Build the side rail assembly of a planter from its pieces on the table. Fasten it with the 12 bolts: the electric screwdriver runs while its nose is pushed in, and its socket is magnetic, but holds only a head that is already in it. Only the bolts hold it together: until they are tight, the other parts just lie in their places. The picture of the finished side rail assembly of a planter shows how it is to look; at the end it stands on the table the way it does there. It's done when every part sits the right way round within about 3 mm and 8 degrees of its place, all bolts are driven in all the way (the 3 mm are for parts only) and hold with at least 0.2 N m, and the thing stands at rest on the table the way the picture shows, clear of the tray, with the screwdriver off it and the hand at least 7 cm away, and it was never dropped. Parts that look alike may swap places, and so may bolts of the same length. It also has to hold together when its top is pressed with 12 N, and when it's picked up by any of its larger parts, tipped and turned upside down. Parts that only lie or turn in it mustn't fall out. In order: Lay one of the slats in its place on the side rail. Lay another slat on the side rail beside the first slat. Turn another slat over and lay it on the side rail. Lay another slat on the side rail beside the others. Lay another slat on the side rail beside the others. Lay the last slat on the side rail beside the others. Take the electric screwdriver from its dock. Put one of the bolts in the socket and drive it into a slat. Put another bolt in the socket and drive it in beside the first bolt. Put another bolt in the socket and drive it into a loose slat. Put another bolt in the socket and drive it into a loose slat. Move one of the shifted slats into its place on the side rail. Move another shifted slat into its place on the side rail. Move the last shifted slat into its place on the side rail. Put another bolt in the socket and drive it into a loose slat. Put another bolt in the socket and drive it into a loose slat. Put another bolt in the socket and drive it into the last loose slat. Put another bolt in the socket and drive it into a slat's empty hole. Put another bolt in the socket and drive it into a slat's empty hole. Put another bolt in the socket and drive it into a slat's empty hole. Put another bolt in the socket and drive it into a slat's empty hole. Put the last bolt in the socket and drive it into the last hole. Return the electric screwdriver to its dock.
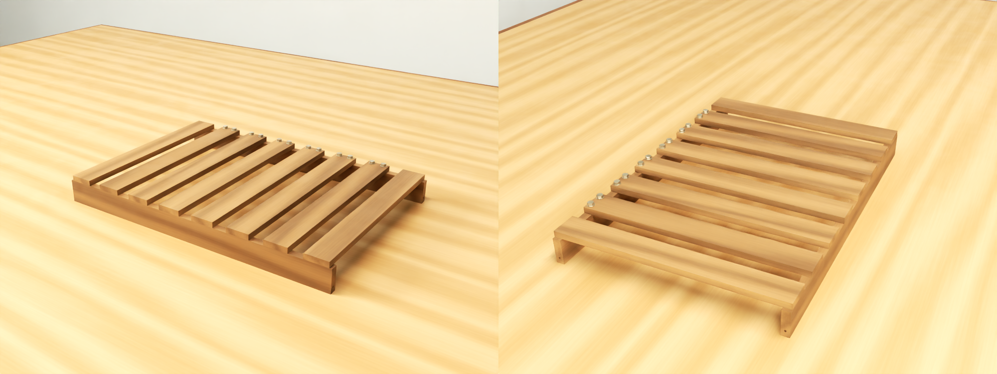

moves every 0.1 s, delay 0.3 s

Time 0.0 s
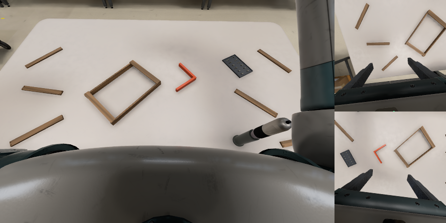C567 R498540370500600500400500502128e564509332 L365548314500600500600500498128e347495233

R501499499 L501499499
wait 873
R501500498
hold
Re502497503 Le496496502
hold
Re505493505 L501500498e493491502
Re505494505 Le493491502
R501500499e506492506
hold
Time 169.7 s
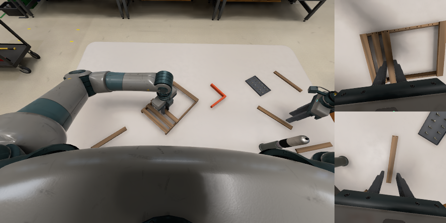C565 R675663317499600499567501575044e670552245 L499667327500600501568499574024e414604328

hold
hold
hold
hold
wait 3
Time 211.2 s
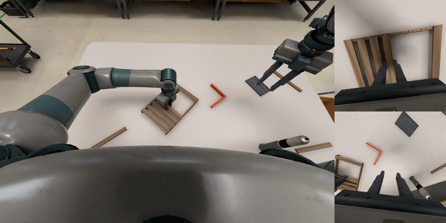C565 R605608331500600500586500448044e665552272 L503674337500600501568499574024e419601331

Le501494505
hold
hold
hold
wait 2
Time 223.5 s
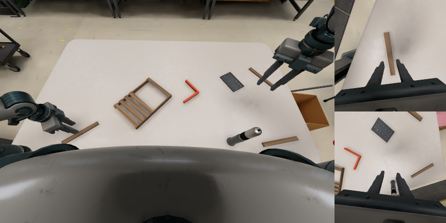C565 R599606328500600500585500447044e659551268 L374658297499600500443500582044e330544241

hold
hold
hold
hold
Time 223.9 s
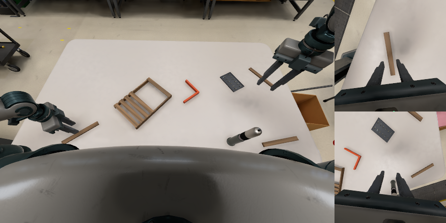C566 R602606329500600500585500448044e663550269 L377658297499600500443500582044e333543240

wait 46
L500500499
L500503499
L500509498
L499517498
L499523497
L498527497
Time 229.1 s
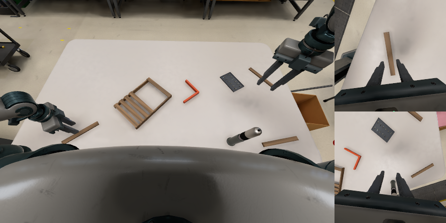C566 R602606329500600500585500448044e662550269 L376659297499600500443500582044e333544241

L498529496
L497529497
L498526498500499500500
L498520499
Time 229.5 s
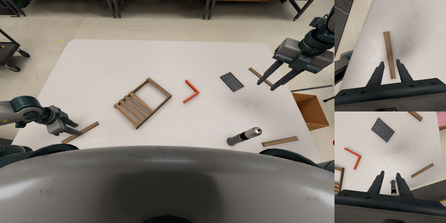C566 R602606329500600500585500448044e663550269 L376666296500600500443500582044e333546243

L500513499
L500508499
hold
hold
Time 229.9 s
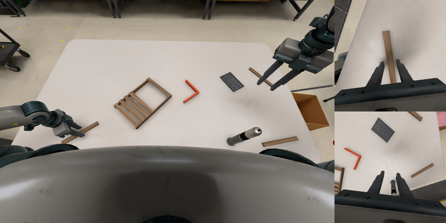C566 R602606329500600500585500448044e663550269 L375674296500600500442500581044e333551246

L500500500
L500500500501500500478
hold
hold
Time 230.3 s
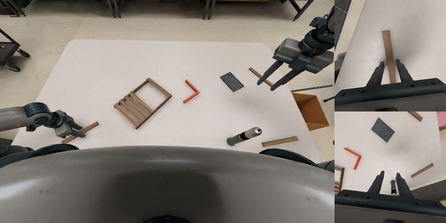C566 R602606329500600500585500448044e663550269 L375675296500600500442500581044e333552247

L500499499500500500500
hold
hold
hold
hold
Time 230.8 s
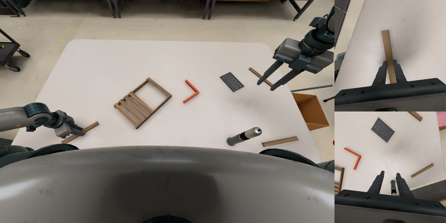C566 R602606329500600500585500448044e663550269 L375676296500600500442500582024e333552247

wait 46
R501500498500499500500 L501498499
R505504496500494500500 L501492500
R512509491500488500500 L501483500
R522518483500476500500 L502468502
R531526475500466500500 L506457506500502500500
R537532468501457500500 L516457517500508500500
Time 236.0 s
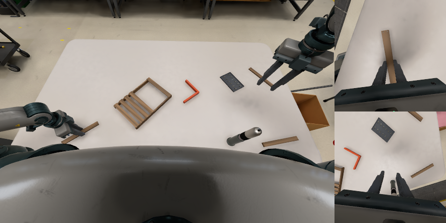C566 R602606328500600499586500449044e663550269 L375675296500600500442500582024e333552247

R540534466501453501500 L527465530500515500500
R542534465501451500500 L535479542500521500500
R542534465500450500500 L539490550500523500500
R542534465500450500500 L542497552500523500500
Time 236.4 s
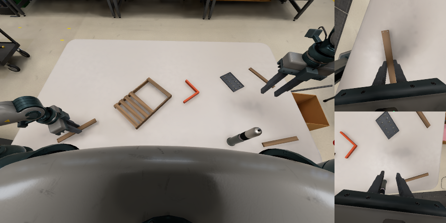C566 R612614320500600500599500484044e666549252 L378663299500600500445499584024e333548245

R542534465500450500500 L544499552500523500500
R541535464500450500500 L546498549500524500500e519539558
R540535464501450500500e497486461 L548496546500524500500
R539535465500450500500 L549496543501524500500
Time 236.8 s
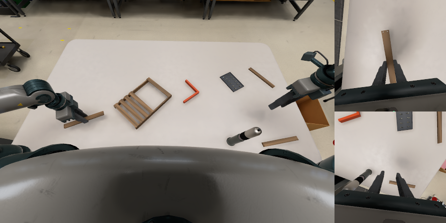C565 R622626309500600500593500537044e664545235 L387660315500600500467500594024e332562260

R539535467501450500500 L551497541501524500500
R540536466500450500500 L555498537501525500500
R540537465500450500500 L558498534501525500500
R540537465501452500500 L560498529500525500500
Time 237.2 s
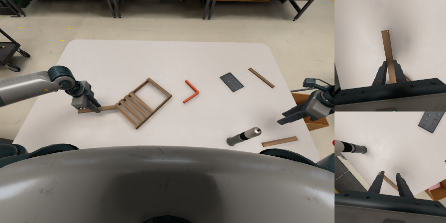C565 R634636300500600500566501575044e663542225 L400659328500600500490500599024e338570274

R538538467501455499500 L562498524500524500500
R530538474501464499500 L564498518500524500500
R521535482500473499500 L567497513501524500500
R511527490 L568499510501524500500
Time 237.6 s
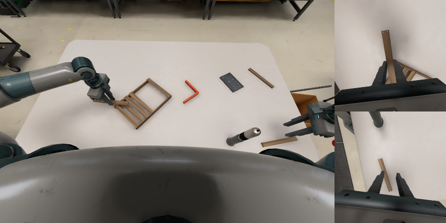C565 R651649288499600500512500599044e664536217 L422658340500600500520500598024e353579295

R504518495 L568500509501523500500
L567501509500522500500
R499503498 L563502509500521500500
L553509508500519500500
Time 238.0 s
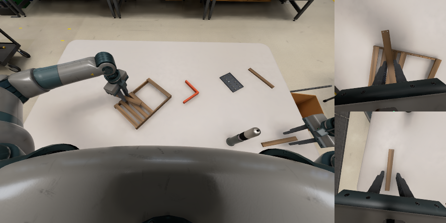C565 R657660283500600500484500599044e664537219 L442658345500600501545500589024e368585310

R499499499 L539516506501515499500
L523518504501509499500
L510515502
L502509501
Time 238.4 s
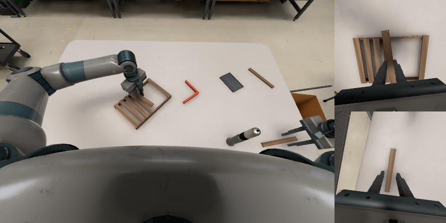C565 R657661282500600500483500599044e664537220 L461659348499600500564500577024e383589321

hold
hold
L499500499500500500500
hold
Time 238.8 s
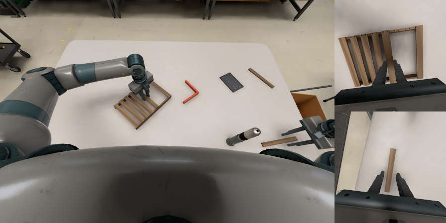C565 R657661282500600500483500599044e664537220 L465664349500600501568499573024e385591321

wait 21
L499499500
L497500501
L496502501
L496506501
L498509500
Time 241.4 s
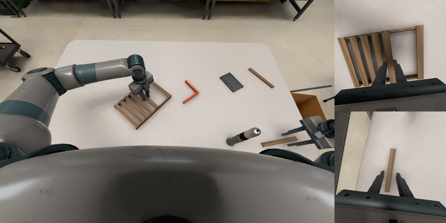C565 R657661282500600500483500599044e664537220 L465664349500600501568499573024e385591321

L499510499
L499509499
L499507499
L499505499
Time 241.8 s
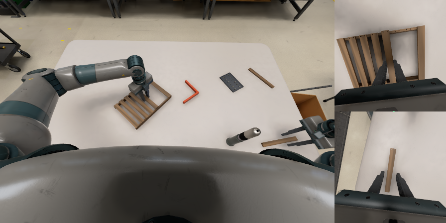C565 R657661282500600500483500599044e664537220 L465666349500600501568500573024e385592321

L499505499
L499504499
hold
hold
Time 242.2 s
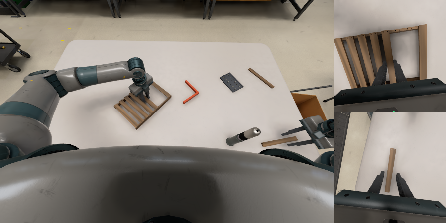C565 R657661282500600500483500599044e664537220 L464669349500600501568499573024e385593320

hold
hold
hold
hold
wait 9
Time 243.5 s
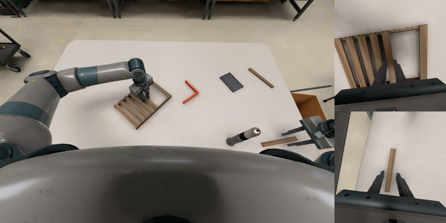C565 R657661282500600500483500599044e664537220 L464670350500600501568499573024e385593320

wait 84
R499500499 L499500499500500500504
R500503499
R500509499
R500517499500499500500
R500524499
R500528499 L500497499
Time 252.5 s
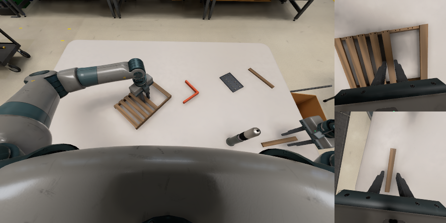C565 R657662282500600500483500599044e664537220 L464670349500600501568500573028e385593320

R500528499 L500495499
R500522498 L500492499
R500515498 L499486499
R499509498 L499471498
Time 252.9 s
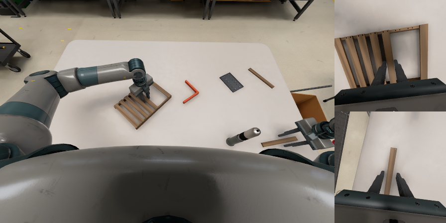C565 R658670282500600500482500598044e665541225 L465670349500600501568500573028e385593320

R499505499500500500479 L499460498
L499459499
L499469499
L499482500
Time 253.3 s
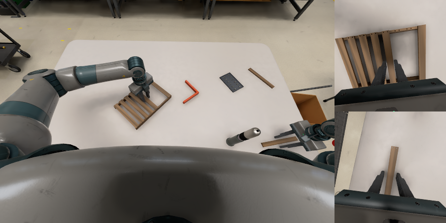C565 R658675282500600500482500598044e665543228 L464664349500600501568500573028e384590321

hold
hold
hold
hold
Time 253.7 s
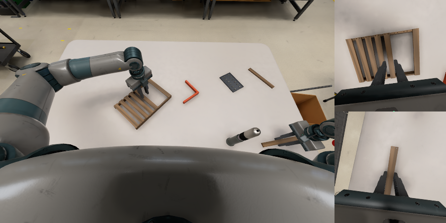C565 R658675282500600500482500598025e665543228 L464655349500600501568499573028e384587323

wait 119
R499499499
hold
hold
hold
hold
hold
hold
hold
hold
hold
hold
hold
hold
hold
hold
hold
hold
hold
hold
hold
hold
hold
hold
hold
hold
hold
L499499499
R500494499 L495496498
R501486499 L488491496
R499471501 L475483494
R494457503 L463474492
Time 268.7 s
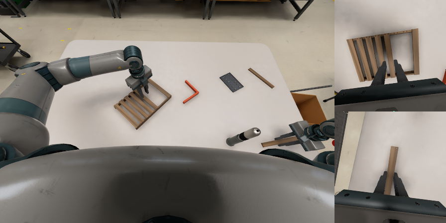C565 R658675282500600500482500598025e665543228 L465655349500600501568500573028e384586323

R482455513501502500500 L454466490
R470461523500505500500 L450461487
R459475535500507500500 L449460485
R453487542500508500500 L450460485
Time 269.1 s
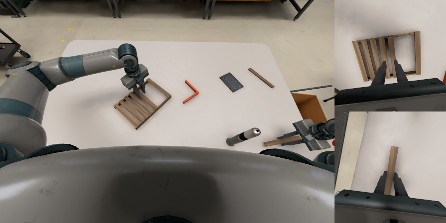C565 R657667283500600500482500598025e664538223 L457649348500600501568499573028e375581318

R451495545500509500500 L449459485
R449499546500509500500 L447457485
R448498545500509500500 L445456484
R447497543500509500500 L444457483
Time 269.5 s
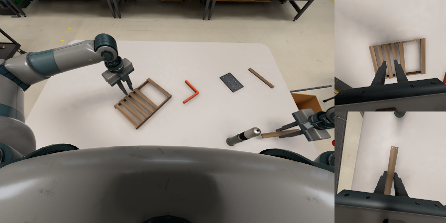C565 R646659294500600500489500599025e666542230 L442637344500600501568499573028e362572310

R446496541501510500500 L444457484
R444496538501510500500e493525554 L445456485
R442497534501509500500 L446456487
R441497530500509500500 L447458488499500500500
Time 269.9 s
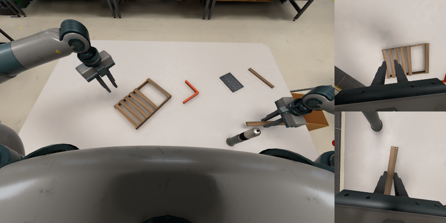C565 R632659306500600500498500600025e666549241 L427625340500600501568499573028e352565300

R439498526500508500500 L455466490
R438499525500508500500 L466475491
R437500524501508500500 L480485494
R436500522500508500500 L490492496
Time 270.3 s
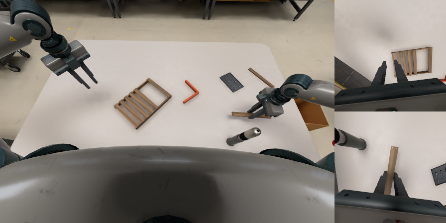C565 R612658318500600500510500600025e662559262 L408610335500600501568499573028e341554282

R436500520500508501500
R436499518500508501500
R436499517501508500500
R436500516501508500500 L500499499
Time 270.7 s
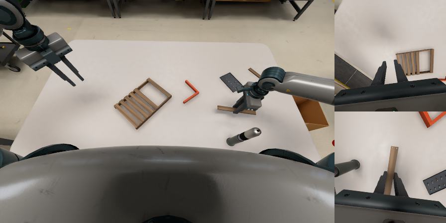C566 R592659327500600500517500599025e656568281 L402606331500600500567500574028e340553275

R435500516501508500500e457521554
R434499515500509501500
R435498515500509501500
R435498516500509500500
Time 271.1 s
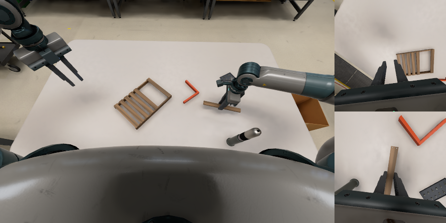C566 R574659331500600500525500597025e648574293 L401606331500600500567500574028e340553275

R435499516500508500500
R435500516500508500500
R434500516501508500500
R434501516501509501500
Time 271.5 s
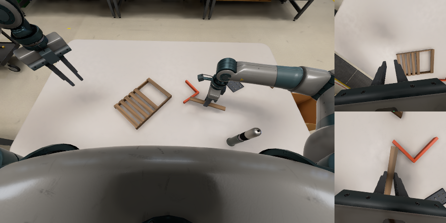C566 R554659336500600500534500594025e633580309 L401606331500600500567500574028e340553275

R434501516501509501500e438511533
R434501516500509501500
R435500515500508500500
R436499515501508500500
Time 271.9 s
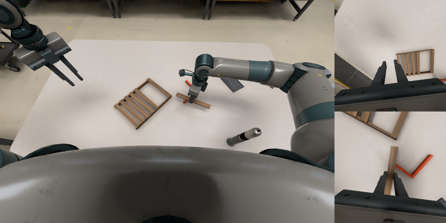C566 R530660342500600500544500590025e611587323 L401606331500600500567500574028e340553275

R437499515501508500500
R436499515501509501500
R436499515501509501500
R436498515501509501500
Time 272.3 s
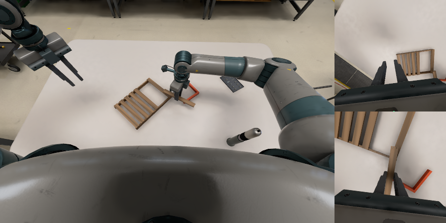C566 R510660346500600499552500586025e591589331 L402607331500600500567500574028e340553275

R437498516501508500500
R438498517501508500500
R446505515501507501500
R457512512501506501500
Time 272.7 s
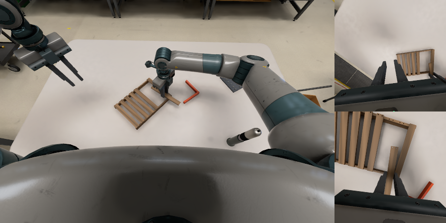C566 R489660351500600500560500580025e570590335 L402607331500600500567500574028e341553275

R473516508
R486515504
R495510502
hold
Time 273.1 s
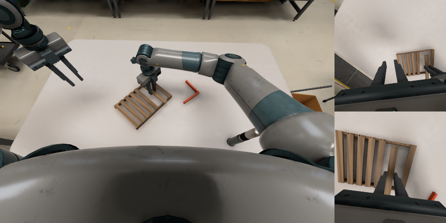C566 R474661355500600499565500576025e557590335 L402607331500600500567500574028e341553275

hold
hold
hold
hold
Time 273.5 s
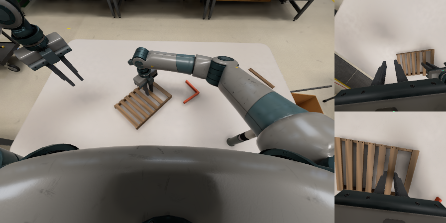C566 R470666357500600500566500575025e552592334 L402606331500600500567500574028e341553275

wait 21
R500502499500501500500
R500506499
R499509499
R500510499500501500500
R500508500
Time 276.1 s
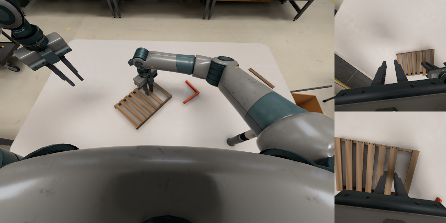C566 R470666357500600500566500575025e553592334 L402607331500600500567500574028e341553275

R501506500
R501504499
R501504499
hold
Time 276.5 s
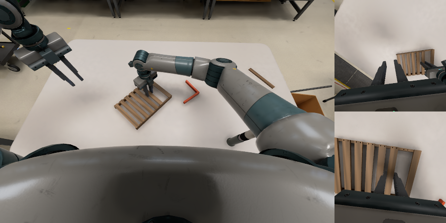C566 R470669357500600500567500574025e552593333 L402607331500600500567500574028e341553275

hold
hold
hold
hold
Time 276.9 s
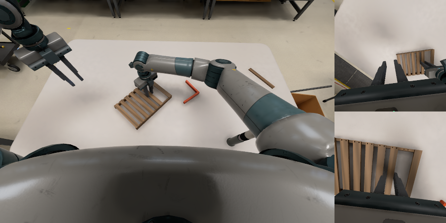C566 R470671357500600500567500574025e551594333 L402606331500600500567500574028e341553275

hold
Re497496501
hold
hold
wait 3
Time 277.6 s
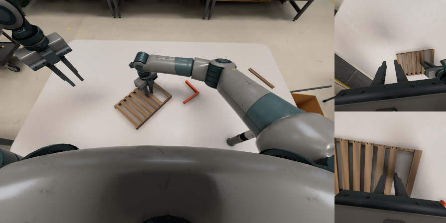C566 R470671357500600500567500574025e551593333 L402607331500600500567500574028e341553275

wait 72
R501500499500500500504
hold
hold
hold
hold
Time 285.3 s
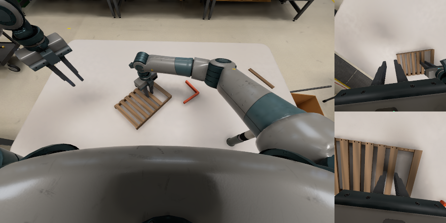C566 R470671357500600500567500574029e551593333 L402607331500600500567500574028e341553275

R501497498
R501495498
R501490498
R503480499
R507464500
R518456502
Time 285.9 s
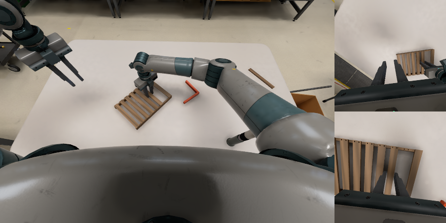C566 R470671357500600500567500574029e551593333 L402607331500600500567500574028e341553275

R534462503500501500500
R550475505500502500500
R561487505
R566493507499502500516
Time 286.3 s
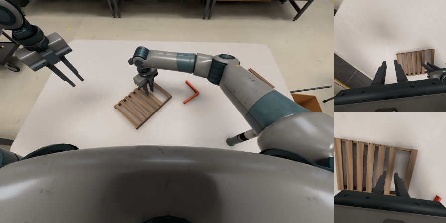C566 R472661357500600500567500574029e557588336 L402607331500600500567500574028e341553275

R569496507499502500500
R570499507
R568501505500502499500
R567502504500503499500
